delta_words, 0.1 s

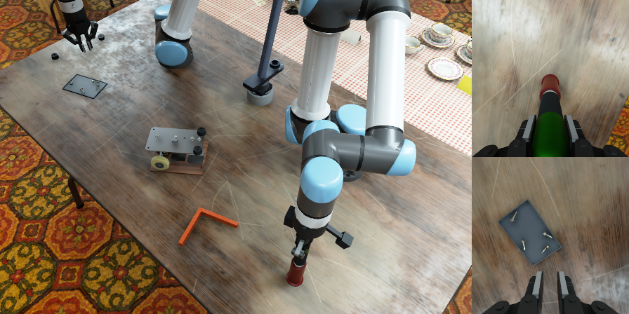R -549 908 1253, 1 100 0, 84 0 54, 16. L 159 898 449, 0 100 0, -46 0 -89, 31. Camera 1859, 0 78 63, 100 0 0

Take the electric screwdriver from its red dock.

R right 0 open 1 L up 9 tipaway 0 close 30
